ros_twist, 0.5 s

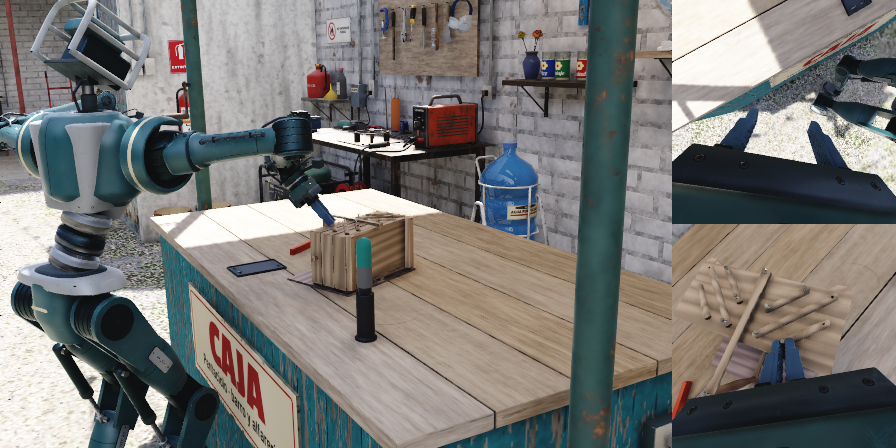R 415 -425 170, 25 -58 -78, -92 -40 0, 6. L 391 324 273, 11 -32 -94, -94 -34 0, 69. Base. Camera -1024 -1475 599, 79 56 -24, 57 -82 -3

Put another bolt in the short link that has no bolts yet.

right_twist: {linear: {x: 0.000, y: 0.002, z: 0.001}, angular: {x: 0.00, y: 0.02, z: 0.00}}
right_gripper: {position: 0.021}
left_twist: {linear: {x: 0.000, y: 0.000, z: 0.000}, angular: {x: 0.00, y: 0.00, z: 0.00}}
left_gripper: {position: 0.069}
cmd_vel: {linear: {x: 0.000, y: 0.000}, angular: {z: 0.000}}
